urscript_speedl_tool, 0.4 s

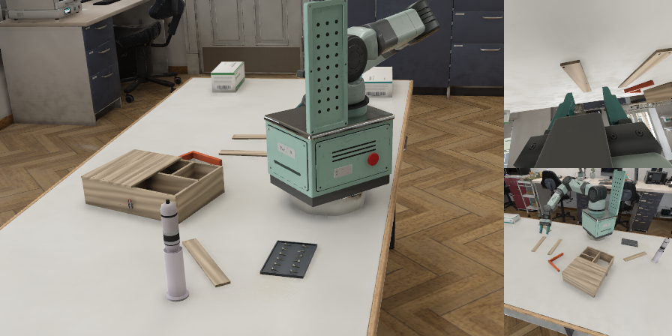R 91 705 2183, -72 69 12, -15 1 -99, 54. Camera 772, -2 37 93, 100 5 0

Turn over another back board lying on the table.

speedl(in_tool([0.047, -0.019, -0.011, -0.01, -0.12, 0.00]), a=5)
rq_move(109)
